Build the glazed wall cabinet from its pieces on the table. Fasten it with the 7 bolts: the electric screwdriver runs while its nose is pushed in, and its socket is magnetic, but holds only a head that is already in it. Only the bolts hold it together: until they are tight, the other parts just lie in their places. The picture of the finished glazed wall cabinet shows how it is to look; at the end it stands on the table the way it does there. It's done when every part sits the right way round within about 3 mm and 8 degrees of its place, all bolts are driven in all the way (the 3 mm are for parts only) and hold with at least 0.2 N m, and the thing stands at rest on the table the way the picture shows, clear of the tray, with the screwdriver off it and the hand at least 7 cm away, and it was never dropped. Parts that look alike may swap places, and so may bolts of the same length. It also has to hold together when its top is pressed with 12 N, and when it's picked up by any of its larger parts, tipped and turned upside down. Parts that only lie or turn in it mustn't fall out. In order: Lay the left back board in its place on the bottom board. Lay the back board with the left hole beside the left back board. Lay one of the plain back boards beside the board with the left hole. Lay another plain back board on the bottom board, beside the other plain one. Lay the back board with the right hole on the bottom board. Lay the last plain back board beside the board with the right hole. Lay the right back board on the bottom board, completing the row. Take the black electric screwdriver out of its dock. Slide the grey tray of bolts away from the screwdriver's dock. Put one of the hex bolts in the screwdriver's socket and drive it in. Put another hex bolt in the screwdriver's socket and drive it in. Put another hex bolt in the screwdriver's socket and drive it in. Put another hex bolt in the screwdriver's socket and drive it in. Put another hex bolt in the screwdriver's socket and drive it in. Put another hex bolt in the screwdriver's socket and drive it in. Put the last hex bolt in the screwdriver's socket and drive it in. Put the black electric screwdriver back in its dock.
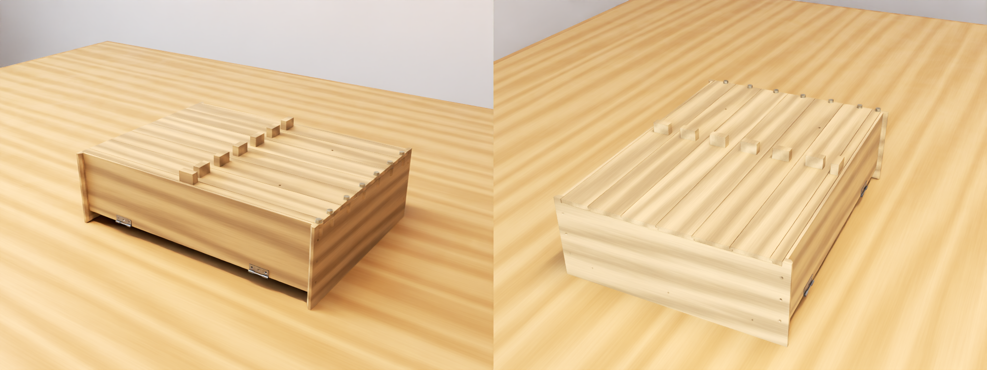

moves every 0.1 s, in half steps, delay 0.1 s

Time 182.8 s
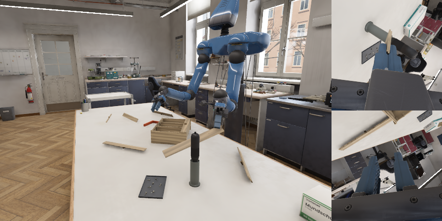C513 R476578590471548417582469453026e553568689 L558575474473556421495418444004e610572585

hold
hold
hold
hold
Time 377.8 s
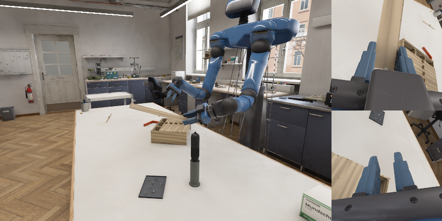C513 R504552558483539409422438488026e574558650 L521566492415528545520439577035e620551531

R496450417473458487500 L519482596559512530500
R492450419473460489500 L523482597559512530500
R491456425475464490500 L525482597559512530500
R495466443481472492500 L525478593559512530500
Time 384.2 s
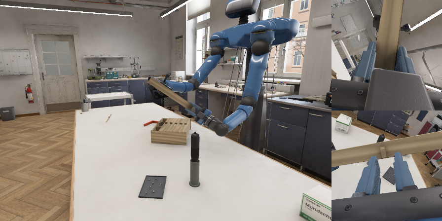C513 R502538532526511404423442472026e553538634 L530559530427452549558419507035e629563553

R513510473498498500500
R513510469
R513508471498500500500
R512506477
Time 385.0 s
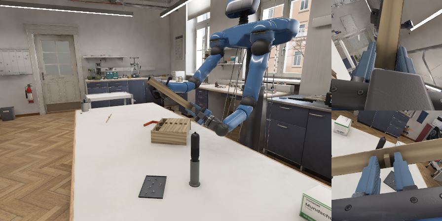C513 R506541523527509404423442473026e553535629 L530559530427452549558419507035e629563553

hold
R500498502500500500474
hold
hold
R502500500
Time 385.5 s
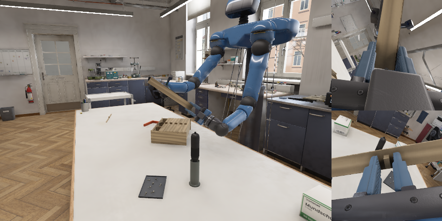C513 R506541523527509404423442473009e553535629 L530559530427452549558419507035e629563553

hold
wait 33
L498498500500500500516
hold
hold
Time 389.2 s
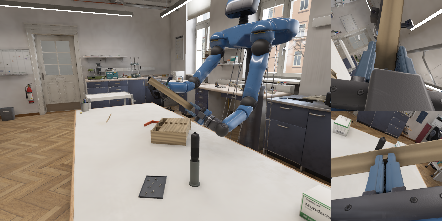C513 R506541522527509404423442473007e553535629 L530559530427452549559419507035e629562553

hold
L502498502
hold
L506504497
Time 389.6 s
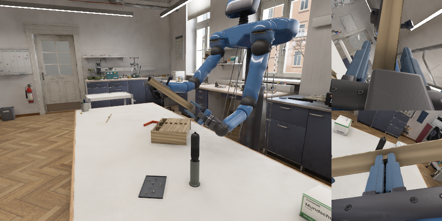C513 R506541522527509404423442473007e553535629 L530558530427452549558419507051e629563553

L517514488
L526518482498500500503
L532518481492500497500
R497504508506498503500 L527506493481500492493
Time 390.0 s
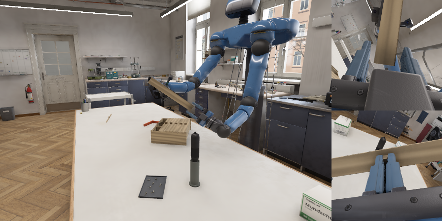C513 R506541523527509404423442473007e553535629 L534561528427452549558419508051e631563552

R494514524515496509500 L509484515461500484500
R490528545529492517500 L495470530448498477484
R485546569544488524500 L489468531444498477500
R480556584554484527500 L490472525452500479492
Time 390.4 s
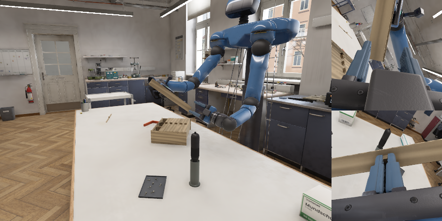C513 R505546529530527408430441460007e551535631 L536558531422480559547418534038e635564555

R478564588555484529500 L493476515465500485500
R476566588553484529500 L497486506479500490500
R476566588553484529500 L500494502490500497500
R474566588554486527500
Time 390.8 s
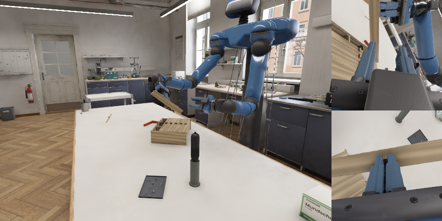C513 R499560549529566431449450430007e549534633 L534554534421502561539424552035e635564555

R476570584552486527500 L502498500500500500500
R478572580550486527500
R477574578548486527500 L500500500
R475572578548486527500
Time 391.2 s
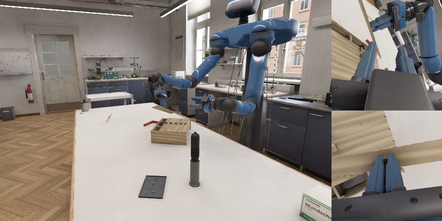C513 R494575567518591464465471411007e549534633 L534554534421502561539425553035e635564555

R477568578546486524500
R479562568540488522500
R483556549529492517500
R489552527517494510500
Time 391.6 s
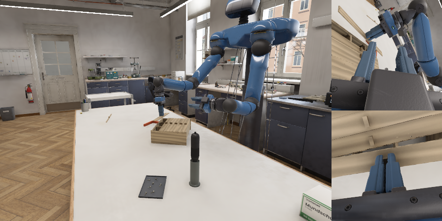C513 R489589583504600495477496403007e552537632 L534554534421502561539424553035e635564555

R495544512
R498530504502500502500
hold
hold
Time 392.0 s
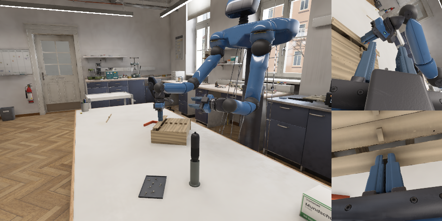C513 R487598585501600500478501402007e552537632 L534554534421502561539424553035e635564555

hold
R502500500
hold
hold
hold
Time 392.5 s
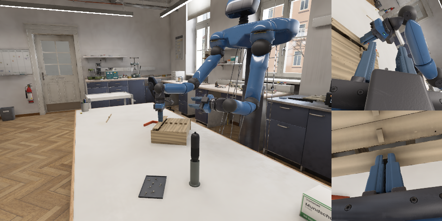C513 R488598585501600500478500402007e552537632 L534554534421502561539424553035e635564555

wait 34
R500504500
R500512500
R500516502500500498500
R500516502
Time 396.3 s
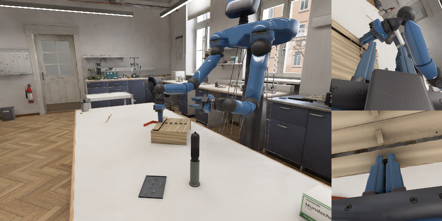C513 R488600585501600500478501402007e552536632 L534554534421502561539424553035e635564555

R500514502
R500512502
R500510502
hold
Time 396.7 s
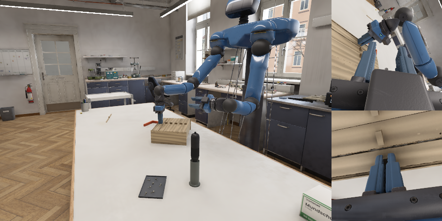C513 R488602585502600500478500402007e551536632 L535554534421502561539425553035e635564555

R500510502500500500500
hold
hold
hold
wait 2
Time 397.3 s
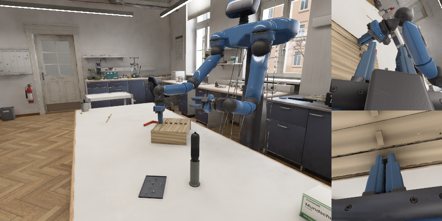C513 R487602585502600500478500402007e551536632 L535554534421502561539425553035e635564555

hold
hold
hold
L498500500
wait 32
R502510500
R504508500500500498500
R506506501
R510506499
R512506499
hold
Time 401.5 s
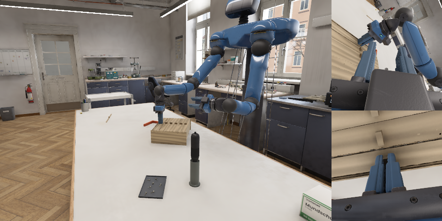C513 R488602585502600500478500402007e552537632 L534554534421502561539424553035e635564555

R504506500500500498515
R502506500500500498513
hold
R502504500
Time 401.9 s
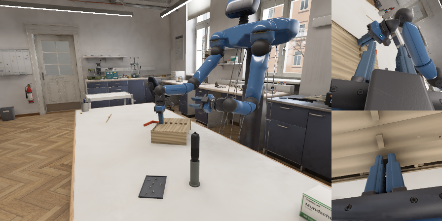C513 R489602585502600500478500402021e552537632 L534554534421502561539425553035e635564555

R502498502
R504480500
R500458502500502500500
R493444511496508500500
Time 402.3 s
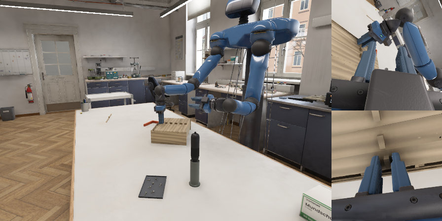C513 R489599585503600500478500402020e553538632 L534554534421502561539424553035e635564555

R483444529490520497500
R471458551480538496500
R459472568474552496504
R451478576470558495500
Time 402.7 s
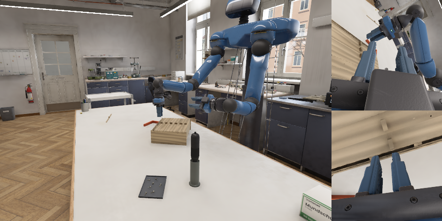C513 R484589593503599488458491410020e552541642 L534554534421502561539424553035e635564555

R446478577468558495506
R442480577470560495500
R440480579470560495506
R440484579470560495500
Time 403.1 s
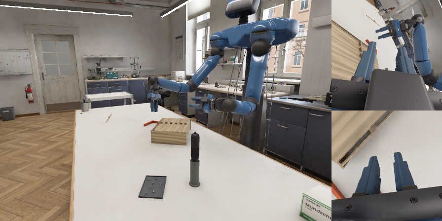C513 R472584610496594466423476442027e550545655 L534554534421502561539425553035e635564555

R442488581470560495500
R442488577470558495500
R443484575470558497504
R444480577470560497500
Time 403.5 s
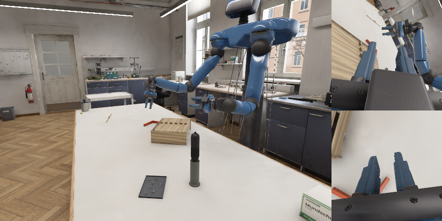C513 R459581627480585451405471488031e549546666 L534554534421502561539425553035e635564555

R446478581470560495500
R448478585470560495500
R447478587470560497503
R444480587470560497500
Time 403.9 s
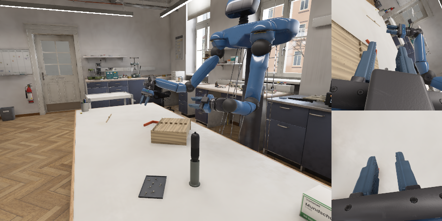C513 R447576645459574447410477538034e551547675 L534554534421502561539424553035e635564555

R442482585470558495500
R444484583472558495500
R450484578474554498503
R462488561480542498500
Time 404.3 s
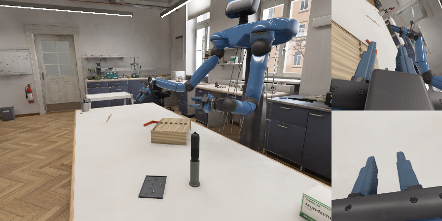C513 R435573664439565454435493576037e549546681 L534554534421502561539425553035e635564555

R474490540488528499500
R488496517
R498498504500504500500
hold
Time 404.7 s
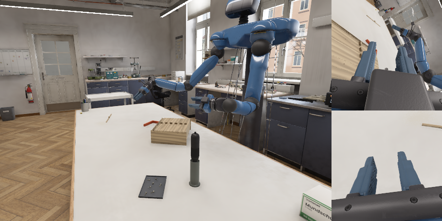C513 R430571671432562460449500586036e549545682 L534554534421502561539425553035e635564555

R502500500500500500500
R500500500
hold
hold
hold
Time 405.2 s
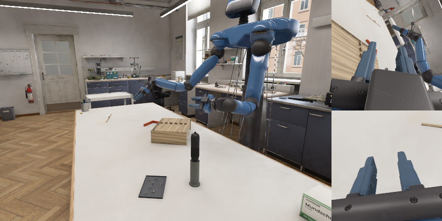C513 R430571671432562461450500586036e549545682 L534554534421502561539424553035e635564555

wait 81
B500498501
B499491503
B499480506
B498469509
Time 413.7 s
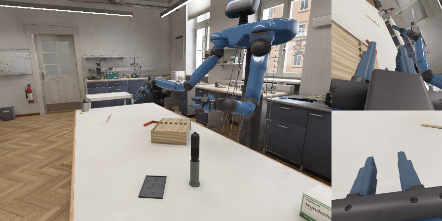C513 R429571672432562460449499586036e547545685 L534554535421502561539424553035e634564559

B498460512
B497453514
B498449516
B498449516
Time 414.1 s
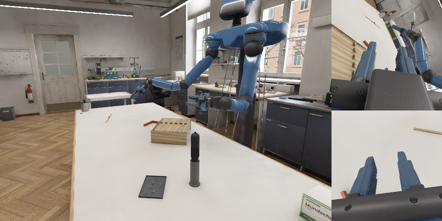C513 R420571683434562457446500584036e537545699 L531554551418502557536425555035e630564577

B498451516
B497456514
B498464512
B498474508
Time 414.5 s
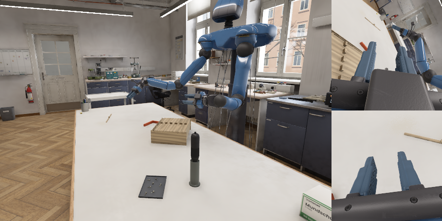C513 R410572691436562454442500581036e527545712 L527554564416502554534425556035e625564594

B499484505
B499493502
B499492503
B497483505
